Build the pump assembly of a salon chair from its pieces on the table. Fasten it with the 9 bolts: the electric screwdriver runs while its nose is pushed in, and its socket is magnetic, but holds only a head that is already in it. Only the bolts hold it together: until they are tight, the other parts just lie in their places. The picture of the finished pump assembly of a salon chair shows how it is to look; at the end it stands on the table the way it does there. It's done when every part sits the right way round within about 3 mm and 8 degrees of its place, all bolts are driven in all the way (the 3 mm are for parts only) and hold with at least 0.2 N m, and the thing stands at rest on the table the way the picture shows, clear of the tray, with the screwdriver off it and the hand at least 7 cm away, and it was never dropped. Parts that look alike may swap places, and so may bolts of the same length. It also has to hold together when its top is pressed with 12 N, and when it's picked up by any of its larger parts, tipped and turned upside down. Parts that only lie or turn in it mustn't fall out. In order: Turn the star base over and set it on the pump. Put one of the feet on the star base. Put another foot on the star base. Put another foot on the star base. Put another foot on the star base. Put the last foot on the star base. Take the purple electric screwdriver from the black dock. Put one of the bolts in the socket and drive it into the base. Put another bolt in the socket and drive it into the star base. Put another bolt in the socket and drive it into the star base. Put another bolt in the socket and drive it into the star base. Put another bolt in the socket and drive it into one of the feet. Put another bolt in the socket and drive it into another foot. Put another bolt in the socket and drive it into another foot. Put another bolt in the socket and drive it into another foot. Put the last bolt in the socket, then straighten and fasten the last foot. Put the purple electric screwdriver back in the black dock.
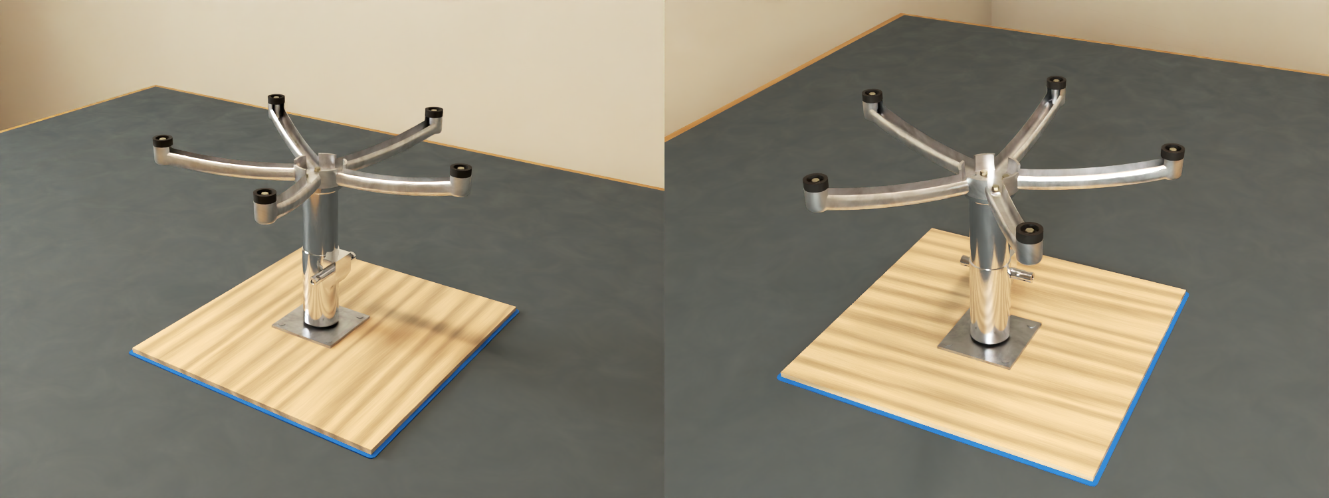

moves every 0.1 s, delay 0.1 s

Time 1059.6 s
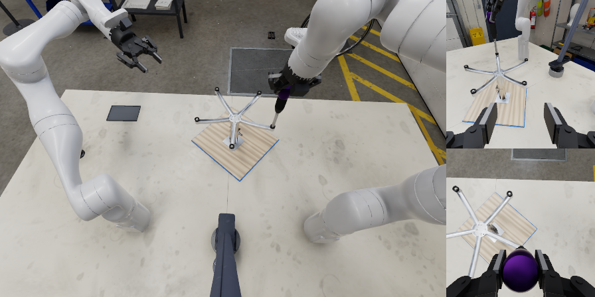C560 R546611361500591542600501497036e590529264 L441620404572537442438499422058e365595373

hold
hold
R499500500
hold
R500501500
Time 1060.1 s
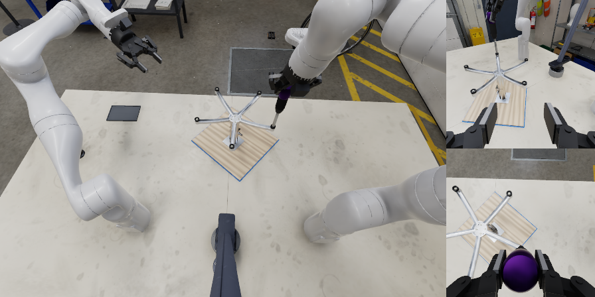C560 R546611361500591542600501497036e590529263 L441620404572537442438499422058e365595373

hold
R500501500
hold
hold
hold
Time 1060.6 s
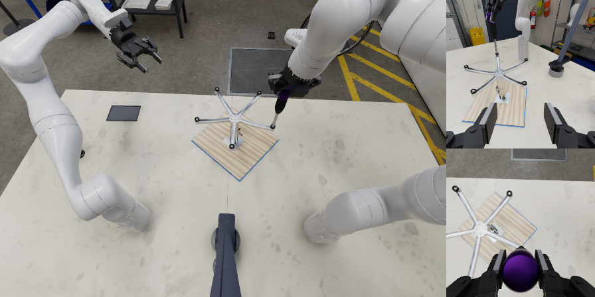C560 R546612361500591542600501497036e590529264 L441620404572537442438499422058e365595373

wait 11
R501501500
R502501500
R503501500
hold
R501501500
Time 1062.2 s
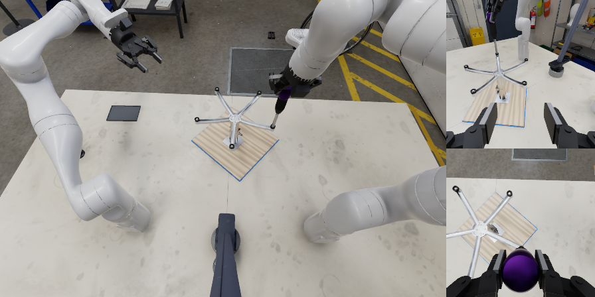C560 R546612361500591542600502498036e590529263 L441620404572537442438499422058e365595373

R499501500
hold
R499501500
hold
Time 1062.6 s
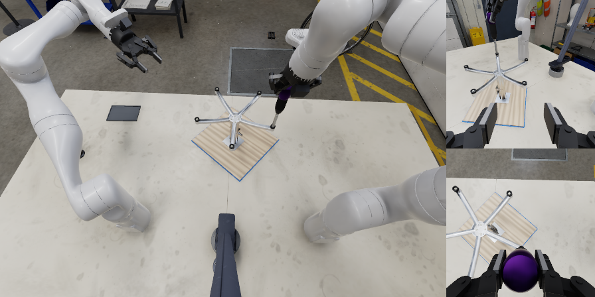C560 R546612361500591542600501497036e590529263 L441620404572537442438499422058e365595373

hold
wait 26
R500504500
R500505500
R500505500
